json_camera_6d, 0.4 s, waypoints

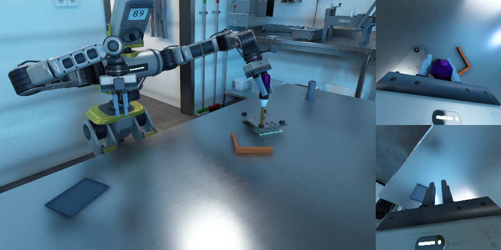R -214 -41 966, 6 97 24, 96 -12 26, 16. L 299 -127 1128, 38 92 2, -69 30 -67, 32. Base. Camera 521, 0 -92 -40
{"right": {"position": [-0.214, -0.041, 0.966], "rotation": [-0.281, -0.218, 0.935, 0.958, -0.122, 0.259], "gripper": 0.016}, "left": {"position": [0.299, -0.127, 1.128], "rotation": [0.620, -0.242, -0.747, -0.686, 0.295, -0.665], "gripper": 0.032}, "base": [0.000, 0.000, 0.000]}

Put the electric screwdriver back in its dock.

{"right": {"position": [-0.214, -0.041, 0.965], "rotation": [-0.281, -0.218, 0.935, 0.958, -0.122, 0.259], "gripper": 0.016}, "left": {"position": [0.299, -0.154, 1.116], "rotation": [0.622, -0.235, -0.747, -0.687, 0.294, -0.665], "gripper": 0.022}, "base": [0.000, 0.000, 0.000]}
